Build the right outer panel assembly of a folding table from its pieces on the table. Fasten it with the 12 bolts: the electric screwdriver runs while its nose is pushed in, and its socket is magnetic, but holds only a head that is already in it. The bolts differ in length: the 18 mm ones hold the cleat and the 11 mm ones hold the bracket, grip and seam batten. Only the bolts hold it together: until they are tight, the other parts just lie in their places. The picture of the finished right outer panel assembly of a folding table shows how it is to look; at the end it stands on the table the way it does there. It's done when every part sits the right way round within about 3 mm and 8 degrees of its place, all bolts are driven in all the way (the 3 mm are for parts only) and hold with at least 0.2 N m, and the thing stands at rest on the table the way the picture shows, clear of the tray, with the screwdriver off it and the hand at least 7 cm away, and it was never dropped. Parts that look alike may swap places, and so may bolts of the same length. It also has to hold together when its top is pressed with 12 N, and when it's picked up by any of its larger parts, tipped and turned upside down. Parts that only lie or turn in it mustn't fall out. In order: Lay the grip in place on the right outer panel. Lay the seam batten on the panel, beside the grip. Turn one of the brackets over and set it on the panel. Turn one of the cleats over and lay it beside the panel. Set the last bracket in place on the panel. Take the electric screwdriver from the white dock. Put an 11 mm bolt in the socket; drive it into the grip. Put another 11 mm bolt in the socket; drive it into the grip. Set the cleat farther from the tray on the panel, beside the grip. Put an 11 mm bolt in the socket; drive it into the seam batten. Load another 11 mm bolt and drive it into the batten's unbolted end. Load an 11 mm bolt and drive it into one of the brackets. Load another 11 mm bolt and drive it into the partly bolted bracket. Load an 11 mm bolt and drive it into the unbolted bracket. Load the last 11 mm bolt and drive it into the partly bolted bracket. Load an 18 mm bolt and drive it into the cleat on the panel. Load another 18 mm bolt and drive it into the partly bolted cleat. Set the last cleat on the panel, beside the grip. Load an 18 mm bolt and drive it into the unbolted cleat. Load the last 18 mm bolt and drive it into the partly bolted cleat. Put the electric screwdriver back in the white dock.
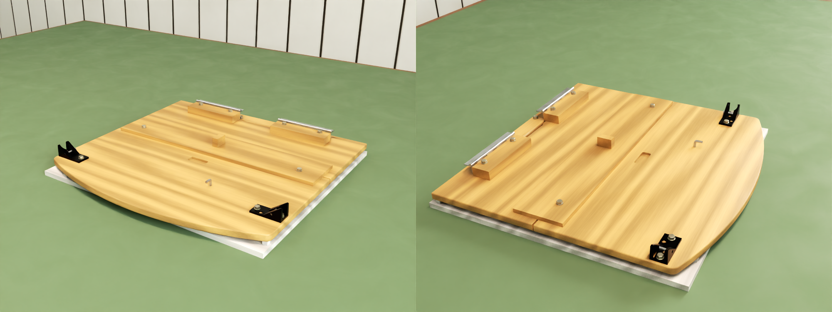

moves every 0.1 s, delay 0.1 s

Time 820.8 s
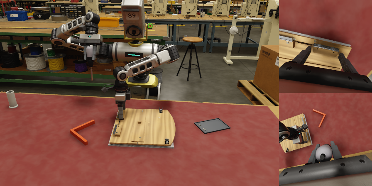C525 R434584538494590457401500514033e379565592 L477646507501600499506500600089e539576540

L500482500
L500487500
hold
hold
hold
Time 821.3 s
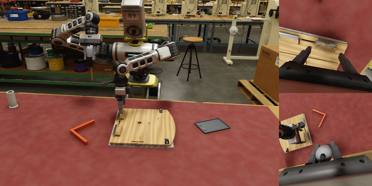C525 R434584538494590457401500514033e379565592 L477640507501600499505501600089e540573541

hold
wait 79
R501499500 L501500500500500500460
R502500499500500499500 L502500500500501500460
R506503496499500497500 L508500499500503501460
R515507491499501494500 L519500497500507501461
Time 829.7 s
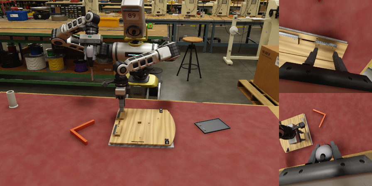C525 R435585537495590457401501514033e379565592 L478640507501600499507500600046e540573541

R525511485498502490500 L532500494500511501500
R535515478497502485500 L545500492500516502500
R541518475497502482500 L552501491499518502500
R544519474497502481500 L553501491499519502500
R544520474498503480500 L553500492499519501500
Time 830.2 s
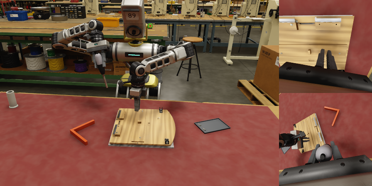C525 R452593527515587453405525517033e382569585 L500640504498600498532502595009e559573541

R544520473498502480500e510515481 L553500493499518501500
R540518475499502482500 L554500492499518501500
R532514480499501485500 L555500491499519502500
R522509486499501489500 L555499491498519502500e537505518
R512504492499501494500 L553500492498519501500
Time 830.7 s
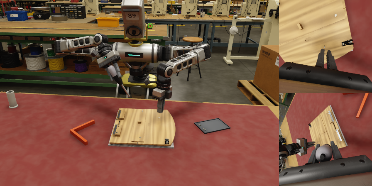C525 R472603515540578451418554519033e388577575 L529640500493600498562506578009e583576548

R505501497500500497500 L551500492498519501500
L552501491498518501500
L553501491498518501500
L552501493498518501500
L550503494498517501500
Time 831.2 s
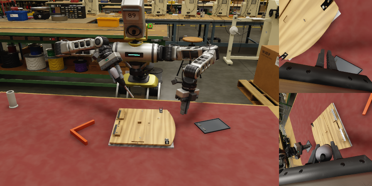C525 R474603514543576451420557519033e389579573 L557640496490599497585510552009e599581558

L544507494498515501500
L534513494498512500500
L519519496498507500500
L508519499499503500500
L503512500
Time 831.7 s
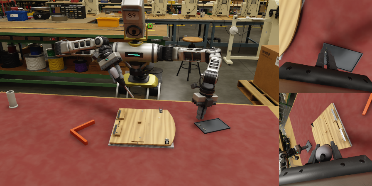C525 R474603514543576451420557519033e389579573 L575647494488599496594513533009e605586564

L501505500
hold
hold
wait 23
L500500501
L500501501
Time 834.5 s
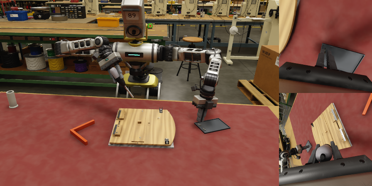C525 R474603514543576451420557519033e389579573 L575649493488599496594513532009e605587564

L500505500
L499509500500499500500
L500510500
L500510501
L500507500
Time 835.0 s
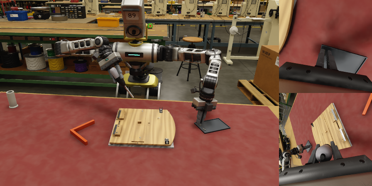C525 R474603514543576451420557519033e389579573 L575653494488599496593513533009e605588564

hold
hold
L501500501
L500501501502499494500e494494494
L500502500504499488500
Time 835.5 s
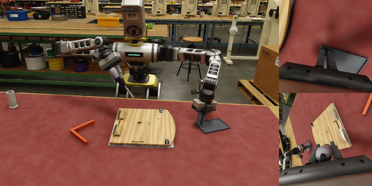C525 R474603514543576451420557519033e389579573 L576654494489599496593512533009e605588564

L499502500504500490500
hold
hold
R500499500 L501501500500500500497
hold
